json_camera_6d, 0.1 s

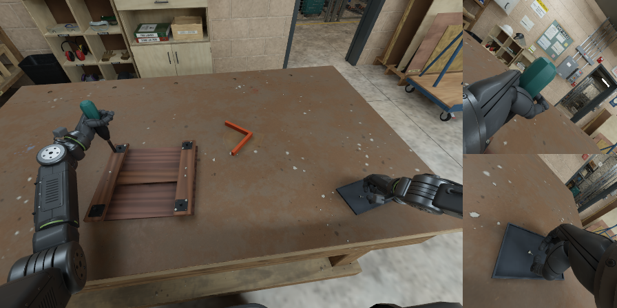R 421 129 650, 0 65 76, 9 -75 65, 4, tips 15 27 90, 15 51 91, 5 36 62, -8 34 56, -18 32 50. L -374 -132 657, 80 -45 40, 60 66 -45, 0, tips 12 -37 97, 18 -23 94, 6 -33 65, -8 -32 64, -19 -31 62. Base. Camera 593, 0 -66 -75
{"right": {"position": [0.421, 0.129, 0.650], "rotation": [-0.996, -0.065, 0.056, 0.086, -0.754, 0.652], "gripper": 0.004, "thumb": [0.015, 0.027, 0.090], "index": [0.015, 0.051, 0.091], "middle": [0.005, 0.036, 0.062], "ring": [-0.008, 0.034, 0.056], "little": [-0.018, 0.032, 0.050]}, "left": {"position": [-0.374, -0.132, 0.657], "rotation": [0.063, -0.605, -0.794, 0.599, 0.659, -0.454], "gripper": 0.000, "thumb": [0.012, -0.037, 0.097], "index": [0.018, -0.023, 0.094], "middle": [0.006, -0.033, 0.065], "ring": [-0.008, -0.032, 0.064], "little": [-0.019, -0.031, 0.062]}, "base": [0.000, 0.000, 0.000]}

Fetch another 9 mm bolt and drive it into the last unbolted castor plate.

{"right": {"position": [0.431, 0.123, 0.643], "rotation": [-0.996, -0.065, 0.056, 0.086, -0.753, 0.652], "gripper": 0.004, "thumb": [0.015, 0.028, 0.090], "index": [0.015, 0.051, 0.091], "middle": [0.005, 0.036, 0.062], "ring": [-0.008, 0.034, 0.055], "little": [-0.018, 0.033, 0.049]}, "left": {"position": [-0.374, -0.129, 0.661], "rotation": [0.047, -0.602, -0.797, 0.600, 0.655, -0.459], "gripper": 0.000, "thumb": [0.021, -0.056, 0.089], "index": [0.022, -0.006, 0.079], "middle": [0.006, -0.034, 0.059], "ring": [-0.009, -0.034, 0.055], "little": [-0.018, -0.033, 0.050]}, "base": [0.000, 0.000, 0.000]}
